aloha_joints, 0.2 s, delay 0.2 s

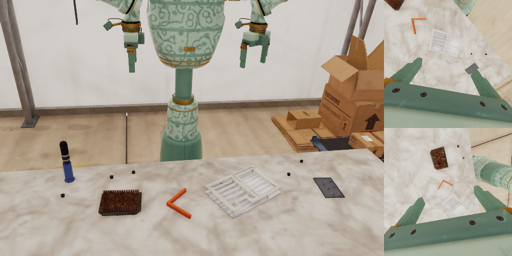R joints 98 41 -104 78 -113 99 99, 524 -281 628, 0 0 -100, -100 7 0, 110. L joints 100 30 -108 78 -107 95 -135, 522 189 627, 0 0 -100, -48 88 0, 110. Torso joints 720. Base. Camera 1699 -284 1013, -85 17 -49, 18 98 4
[1.746, 0.519, -1.881, 1.356, -1.871, 1.661, -2.349, 1.00, 1.709, 0.711, -1.819, 1.355, -1.966, 1.731, 1.732, 1.00, 0.720, 0.000, 0.000, 0.000]

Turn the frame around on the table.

[1.737, 0.521, -1.876, 1.359, -1.879, 1.656, -2.343, 1.00, 1.671, 0.719, -1.764, 1.358, -2.016, 1.757, 1.726, 1.00, 0.673, 0.000, 0.000, 0.000]
